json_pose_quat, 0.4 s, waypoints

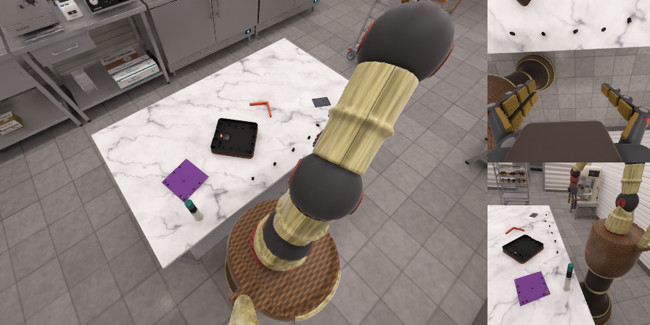R 211 -478 326, 0 0 -100, 0 -100 0, 132. Base. Camera 25 145 1088, 38 -30 -88, -62 -78 0
{"arm": {"position": [0.211, -0.478, 0.326], "rotation": [0.000, 1.000, 0.000, 0.000], "gripper": 0.132}, "base": [0.000, 0.000, 0.000]}

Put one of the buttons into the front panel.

{"arm": {"position": [0.210, -0.478, 0.198], "rotation": [0.000, 1.000, 0.000, -0.001]}}
